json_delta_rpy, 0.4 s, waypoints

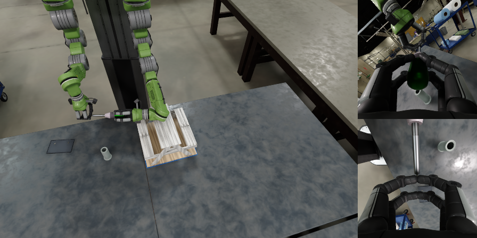R 462 -96 997, 0 0 -100, 100 1 0, 0, tips 19 -6 130, 18 6 131, -18 5 129, -18 -5 129. L 463 61 1001, 7 -100 1, -77 -6 -63, 7, tips 22 11 142, 18 -13 143, -18 -7 141, -18 12 143. Base. Camera 1208 404 1909, -62 1 -78, 0 100 0

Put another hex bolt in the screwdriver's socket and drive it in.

{"right": {"position": {"x": 0.0, "y": 0.8, "z": 0.0}, "thumb": {"thumb_x": -0.1, "thumb_y": 12.9, "thumb_z": -9.0}, "index": {"index_x": 0.0, "index_y": -22.0, "index_z": -19.0}, "middle": {"middle_x": 0.0, "middle_y": -20.0, "middle_z": -14.1}, "ring": {"ring_x": 0.0, "ring_y": 20.0, "ring_z": -14.2}}, "left": {"position": {"x": -0.2, "y": 0.2, "z": -1.9}, "rotation": {"roll": -0.4, "pitch": 17.9, "yaw": -0.2}, "grip": 0.00, "thumb": {"thumb_x": -4.1, "thumb_y": -14.3, "thumb_z": -7.7}, "index": {"index_x": 0.0, "index_y": 27.2, "index_z": -15.2}, "middle": {"middle_x": 0.0, "middle_y": 20.1, "middle_z": -12.3}, "ring": {"ring_x": 0.0, "ring_y": -26.6, "ring_z": -15.3}}, "base": {"forward": 0.0, "left": 0.1, "turn_left": 0.0}}
